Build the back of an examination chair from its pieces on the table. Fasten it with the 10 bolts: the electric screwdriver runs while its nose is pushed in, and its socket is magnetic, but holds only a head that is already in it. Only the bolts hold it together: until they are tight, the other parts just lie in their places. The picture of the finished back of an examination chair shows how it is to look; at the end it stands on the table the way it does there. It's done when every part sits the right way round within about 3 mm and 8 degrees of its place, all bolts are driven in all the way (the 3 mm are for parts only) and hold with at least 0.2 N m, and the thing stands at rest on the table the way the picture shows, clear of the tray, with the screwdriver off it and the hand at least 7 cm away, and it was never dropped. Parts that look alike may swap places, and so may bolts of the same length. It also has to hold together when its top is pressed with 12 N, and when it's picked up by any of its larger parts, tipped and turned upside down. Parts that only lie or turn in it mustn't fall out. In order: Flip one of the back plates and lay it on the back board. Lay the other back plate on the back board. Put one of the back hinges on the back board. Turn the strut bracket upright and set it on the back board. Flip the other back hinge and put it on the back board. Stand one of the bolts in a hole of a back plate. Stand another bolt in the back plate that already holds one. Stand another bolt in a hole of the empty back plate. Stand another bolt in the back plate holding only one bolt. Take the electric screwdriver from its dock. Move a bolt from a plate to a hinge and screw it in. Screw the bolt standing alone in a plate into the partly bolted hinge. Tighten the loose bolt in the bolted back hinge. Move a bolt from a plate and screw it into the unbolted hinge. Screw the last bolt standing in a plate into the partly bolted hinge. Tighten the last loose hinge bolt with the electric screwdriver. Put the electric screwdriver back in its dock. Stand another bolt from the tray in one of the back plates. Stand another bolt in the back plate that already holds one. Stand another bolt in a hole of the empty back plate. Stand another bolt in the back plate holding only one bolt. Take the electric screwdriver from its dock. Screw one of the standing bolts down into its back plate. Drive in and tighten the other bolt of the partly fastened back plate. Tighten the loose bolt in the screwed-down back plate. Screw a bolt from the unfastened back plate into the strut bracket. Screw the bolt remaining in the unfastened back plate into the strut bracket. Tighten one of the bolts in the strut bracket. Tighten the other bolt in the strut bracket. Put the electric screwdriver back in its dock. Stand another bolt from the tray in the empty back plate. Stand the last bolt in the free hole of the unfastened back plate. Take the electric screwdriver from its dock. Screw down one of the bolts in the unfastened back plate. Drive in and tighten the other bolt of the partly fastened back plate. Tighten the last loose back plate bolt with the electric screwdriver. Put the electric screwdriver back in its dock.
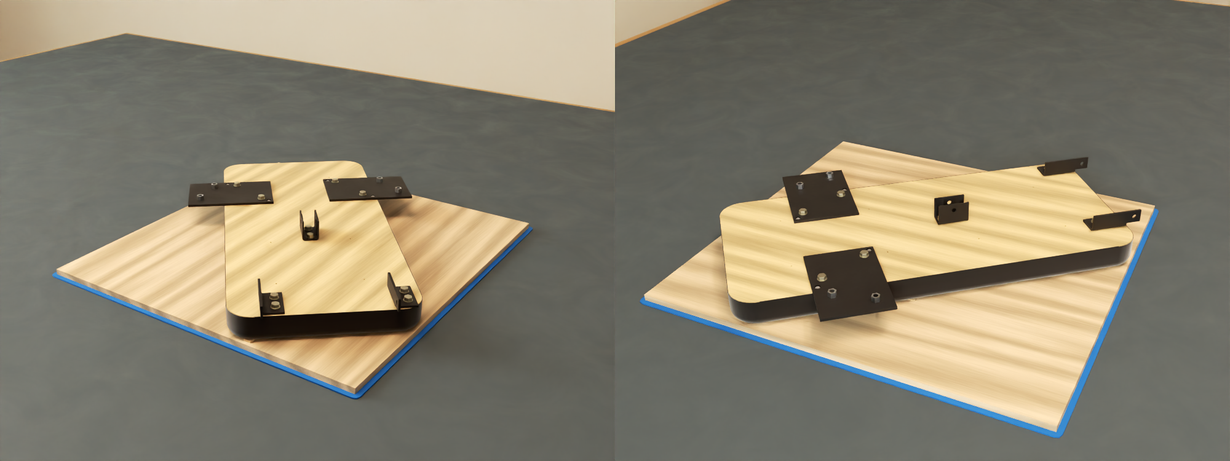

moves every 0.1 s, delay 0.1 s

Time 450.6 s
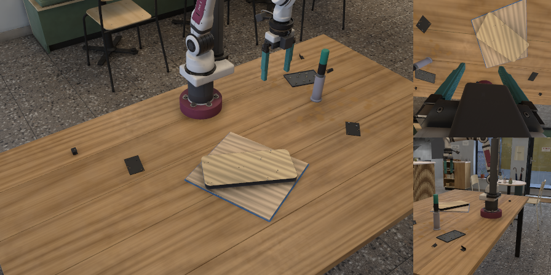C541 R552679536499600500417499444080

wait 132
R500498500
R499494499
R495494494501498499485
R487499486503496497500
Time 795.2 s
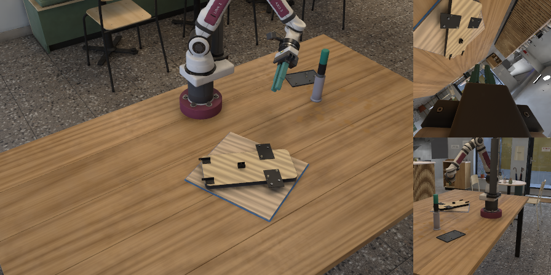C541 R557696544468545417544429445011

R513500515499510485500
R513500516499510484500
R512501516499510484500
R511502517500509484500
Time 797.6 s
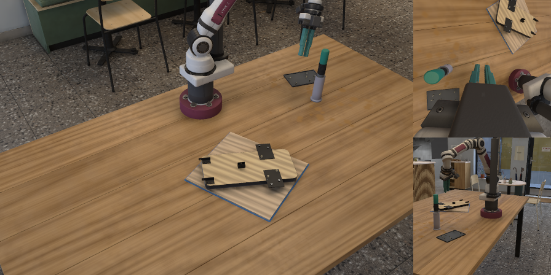C541 R588701605481588457406471481011

R513504536507514490500
R513506537508515491500
R512509538508515491500
R513516540508514492500
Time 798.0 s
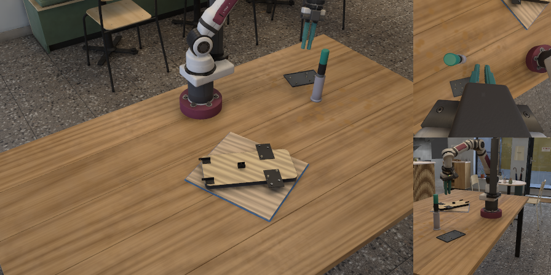C541 R593702619486593467401485498011

R515523541509514492500
R517531538508513493500
R517539534508512495500
R515544529507509496500
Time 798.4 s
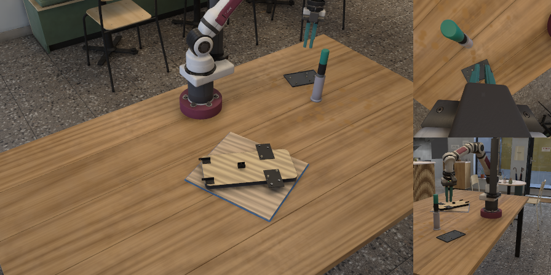C541 R600712638492598482402496521011

R513547523506507496500
R510548519505506497500
R508547516504505497500
R506542512503504498500
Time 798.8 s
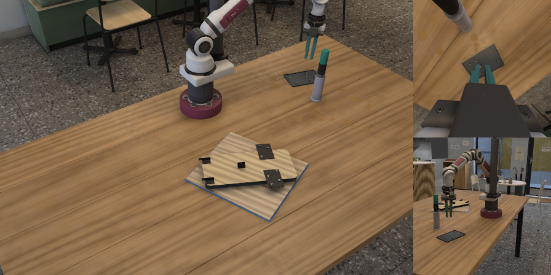C541 R606732649494599490406497533011

R504535508502503498500
R502526504
R501518501501500499500
R501511500
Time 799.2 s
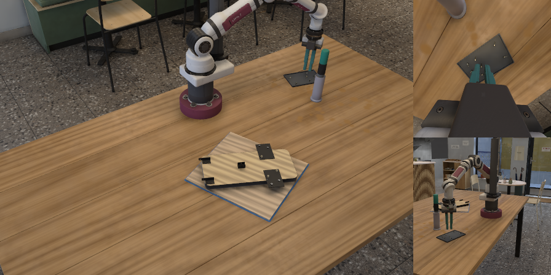C541 R608747653495600493407498538011

hold
hold
hold
hold
hold
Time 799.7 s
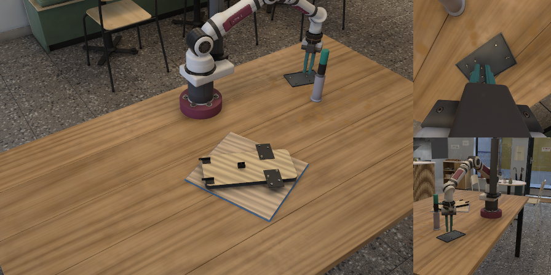C541 R608750653496600493407498538011

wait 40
R501501501
R502503504501501500500
R503506506501502500500
R504510508500503500500
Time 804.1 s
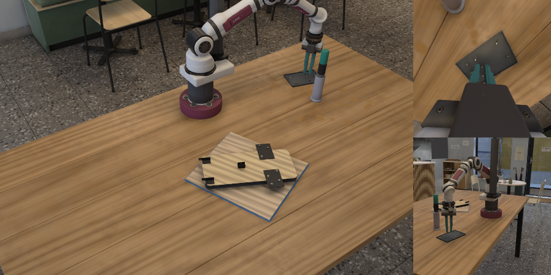C541 R609751654496600494408498539011

R504512508
R502513505500502499500
R500512502
R500508501
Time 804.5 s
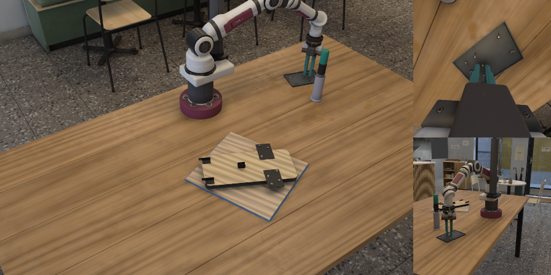C541 R610755656496600494409499542011

R500504500
hold
R500502500500500500489
hold
hold
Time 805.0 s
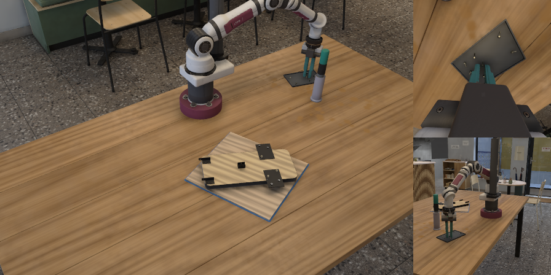C541 R610757657496600494409499542011

hold
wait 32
R500499499
R500496499
R500488500
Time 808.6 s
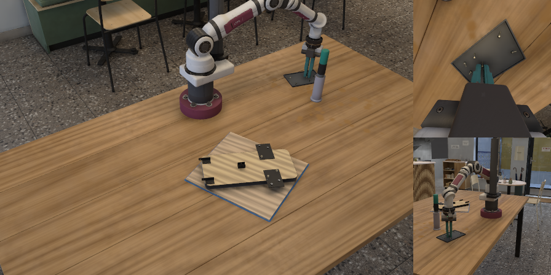C541 R610757656496600494409499542006

R500480499
R500471496500499501500
R499462492499499502500
R498454489
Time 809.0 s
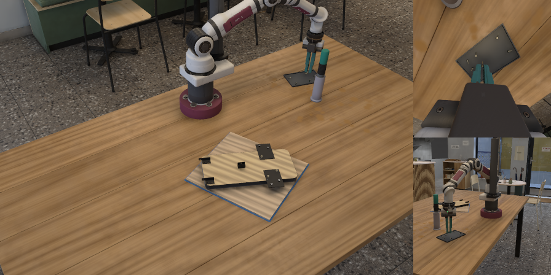C541 R610749656496600494409499541006

R497448488499500502500
R495446487499500503500
R493448485499500504500
R490450484499500504500
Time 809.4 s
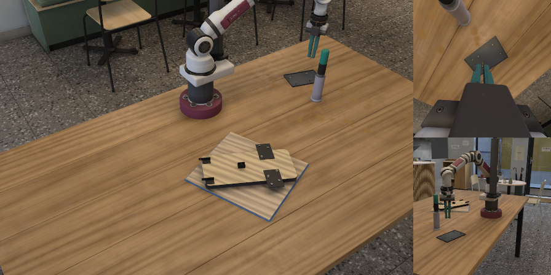C541 R609727651494600494409497541006

R487450483500500504500
R485451479500501505500
R483454474501502505500
R482459469503502506500
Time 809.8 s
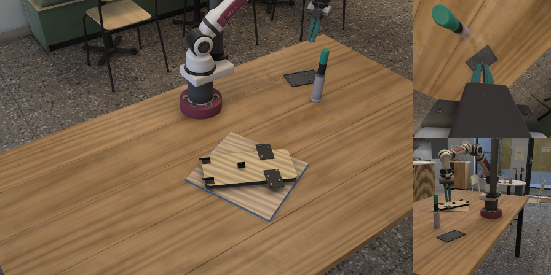C541 R604705643489599494409493541006

R481465463504502508500
R481474459505502510500
R481481456507502510500
R483488453509502510500
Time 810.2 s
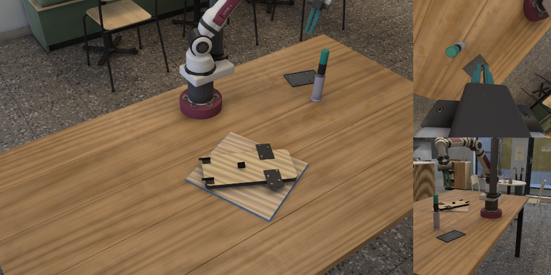C541 R597690630482598501411483543006

R484493450511503510500
R483497448513503509500
R481499448515503507500
R480500452516504504500
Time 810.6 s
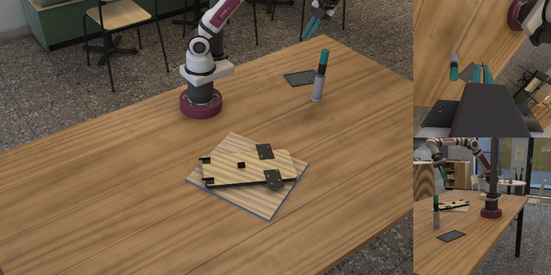C541 R589685606468593520417462542006

R480500456517504502500
R481500460517504500500
R481501465517504498500
R482501468516505495500
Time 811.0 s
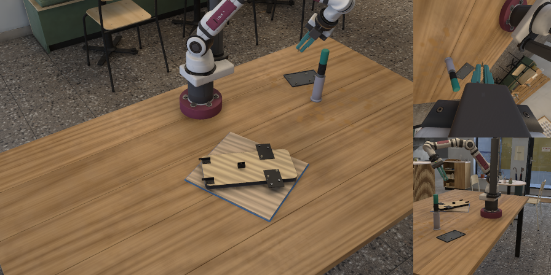C541 R580684586468583546421450535006

R483501469515506494500
R482500472515506493500
R482497474514506491500
R481496476512507489500
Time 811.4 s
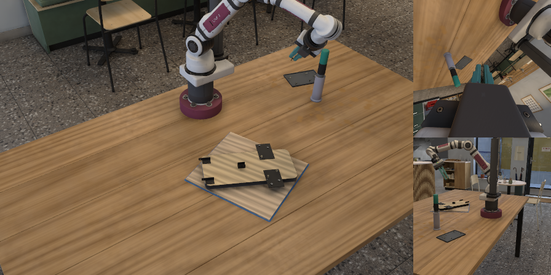C541 R574684574479573565419450531006

R480496477511507488500
R479496479511507488500
R479496481510508487500
R480496481508508486500
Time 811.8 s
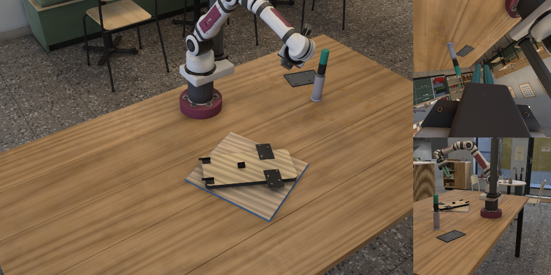C541 R565682563499562579414459531006

R481496479507508486500
R482500477506509486500
R484506475504509485500
R487518473503508485500
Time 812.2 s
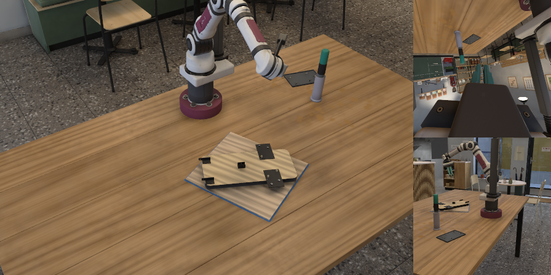C541 R555680554522549584412474539006

R492531471502507487500
R497542470501506489500
R501548470500506492500
R504550474499505494500
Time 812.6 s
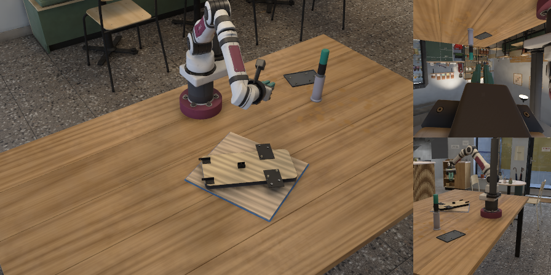C541 R550693540543537583413492549006

R506550479499504496500
R506551483499504497500
R506552486498504498500
R505552489498504499500
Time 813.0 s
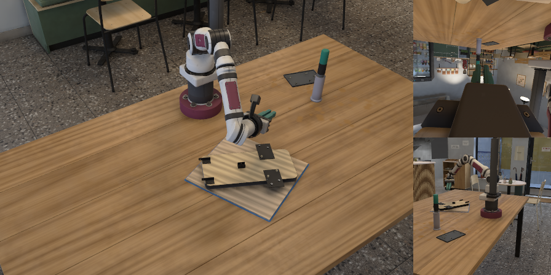C541 R552715531550532580415498553006

R504551491498504499500
R504546494
R504539497499502500500
R503529499
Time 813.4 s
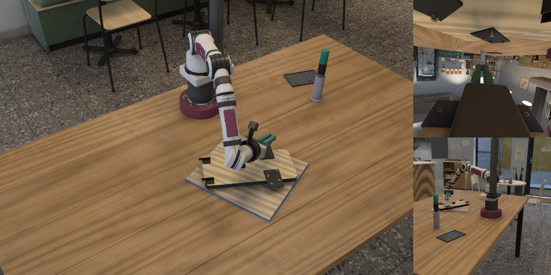C541 R554736527554532578418501557006

R501519500
R500510500499501501500
R500504500
hold
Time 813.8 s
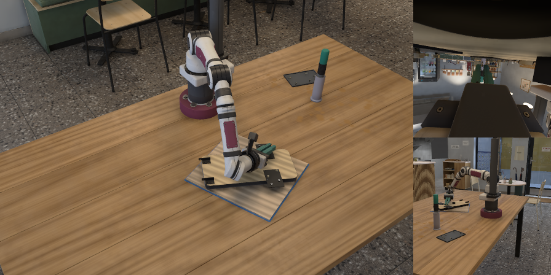C541 R555745527555532577418501558006

hold
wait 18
R500501499
R499502499
R499503500
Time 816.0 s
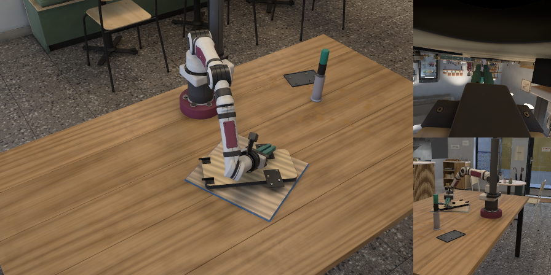C541 R555745527555533577419501558006

R499504500
R500504500
R500504500
R500504500
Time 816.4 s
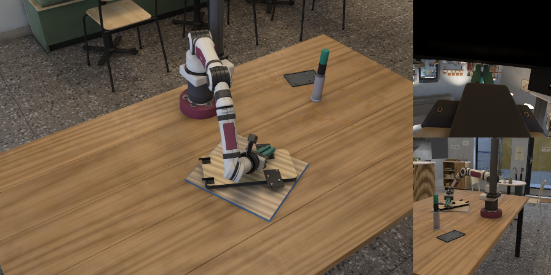C541 R554747527555533577419501558006

hold
hold
hold
hold
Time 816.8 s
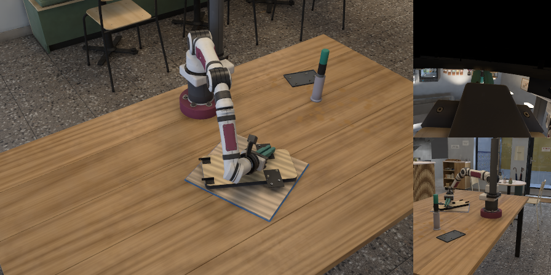C541 R554747527555532577419501558006

hold
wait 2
R500503500
R500501500
R500499500
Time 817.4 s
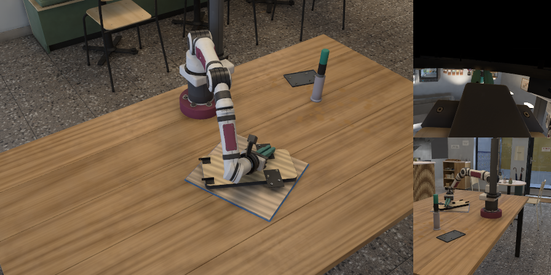C541 R554747527555532577419501558006

R499499500
hold
R499501500
R500502500
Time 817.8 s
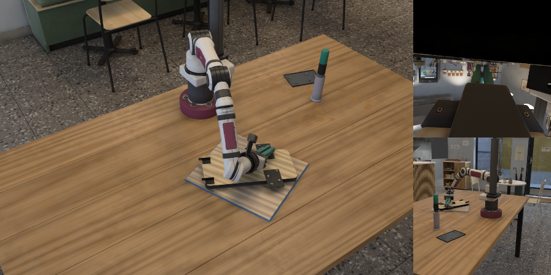C541 R554746527555533577419501558006

R500502500
R500502500
hold
hold
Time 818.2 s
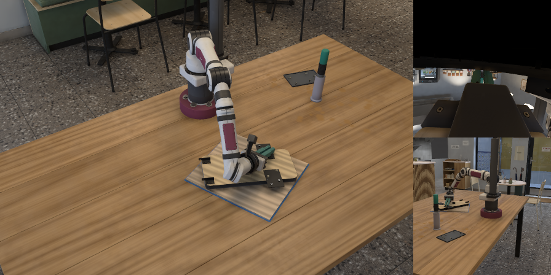C541 R554747527555533577419501558006

hold
hold
hold
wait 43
R500500500500500500514
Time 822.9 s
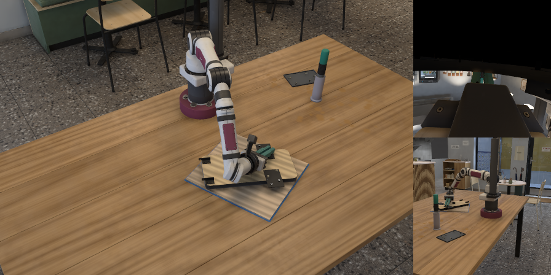C541 R554747527555533577419501558006

R500500500500500500504
hold
hold
hold
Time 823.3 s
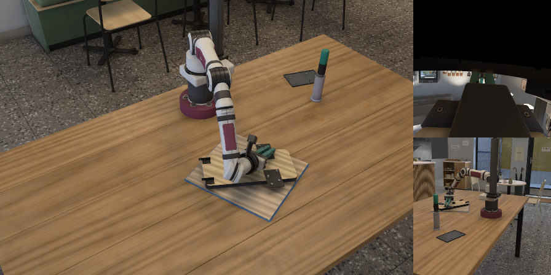C541 R554747527555533577419501558010

hold
hold
hold
R500499500
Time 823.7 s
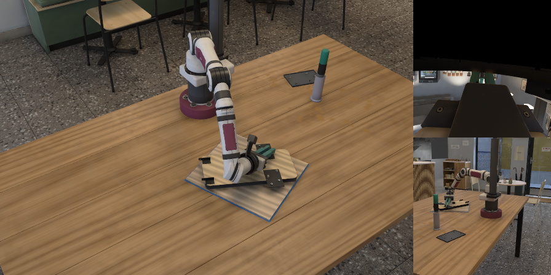C541 R554747527555533577419501558010

R499495498
R499490498499499500500
R503487502496497498500
R508487506493495495540
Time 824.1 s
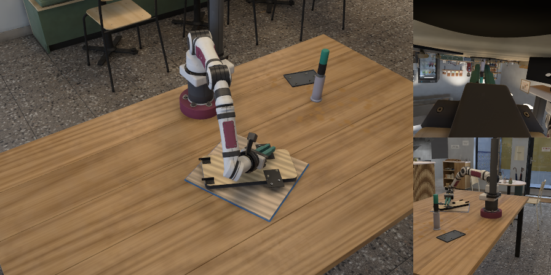C541 R554744526554534577418502557010

R513489509491492493540
R515492511489490492540
R516493513489490492539
R517493514489490492500
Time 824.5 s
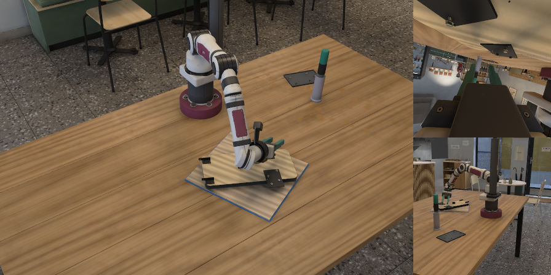C541 R560740531549540578413519545037

R517494514488489491500
R517496514488489491500
R517497514489490491500
R516498514489489491500
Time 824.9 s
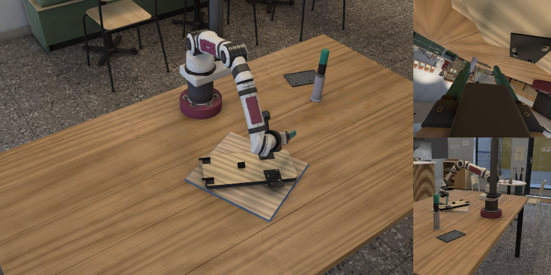C541 R567738537542548577411537525055

R516497514489489491500
R515497515489489491500
R515496516489489491500
R515496516489489491500
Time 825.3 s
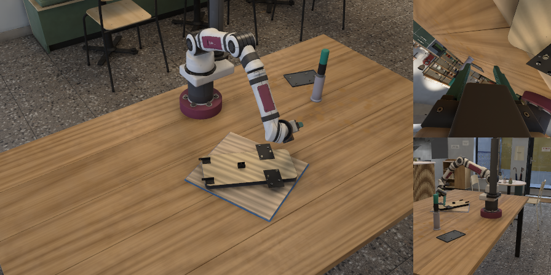C541 R574737543536556575414551503055

R514497516489489491500
R513497516490489491500
R513496516490489490500
R513496517490489490500
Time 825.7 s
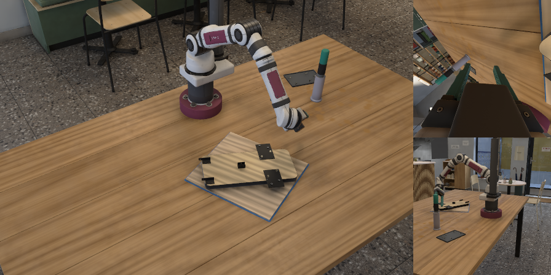C541 R579736550532563571422560482055

R513496517490488491500
R513496517490488491500
R512496517490488491500
R512497517490488491500
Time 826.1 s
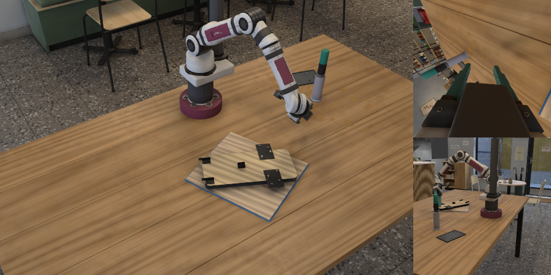C541 R585735557529569566437566459055

R510497517490488491500
R509497518491488491500
R508496518491488491500
R508495519490488491500
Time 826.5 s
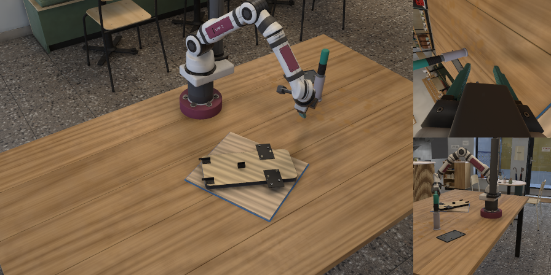C541 R590734565527576560458565437055

R508495519490488491500
R508494519491488491500
R507494519491488491500
R507495519491488491500
